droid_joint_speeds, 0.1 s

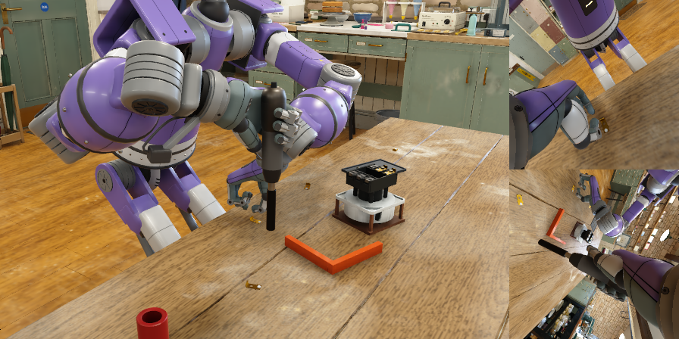R joints 73 65 -11 77 123 -83 -142, 573 -377 1042, 87 35 -36, -42 90 -15, 0, tips 65 96 79, 21 36 80, 5 32 72, -11 30 66. L joints 103 -7 -93 77 109 -87 -95, 312 -149 781, -1 -1 -100, 100 4 -1, 3, tips 17 -34 107, 18 -60 108, 7 -44 74, -10 -40 66. Torso joints 350. Base. Camera 883 -948 1254, -53 77 -36, 82 57 0

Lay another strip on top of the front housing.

[0.00, 0.00, 0.00, 0.00, 0.00, 0.00, 0.00, 1.00, 0.000, 0.000, 0.000, 0.000, 0.000, 0.000, 0.000, 0.000, 0.000, 0.000, 0.000, 0.000, -0.09, 0.02, -0.06, -0.05, -0.08, 0.04, -0.08, 0.97, 0.000, 0.000, 0.000, 0.000, 0.000, 0.000, 0.000, 0.000, 0.000, 0.000, 0.000, 0.000, 0.000, 0.000, 0.000, 0.00]
